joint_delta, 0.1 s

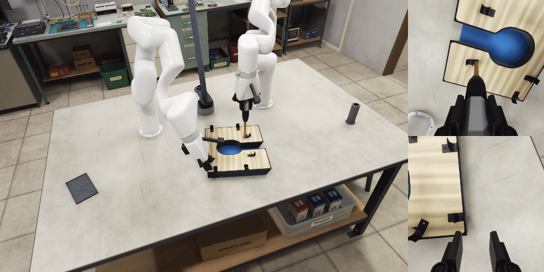R joints -94 -18 107 132 54 43 -93, 512 -161 121, 12 34 -93, 93 -37 -1, 34. L joints 23 -19 16 135 6 64 36, 339 86 227, -1 1 -100, 0 -100 -1, 29. Camera 1276 -384 923, -74 21 -64, 32 95 -6

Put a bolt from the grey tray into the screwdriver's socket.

R591444479482475493669500 L501501500507503495499471
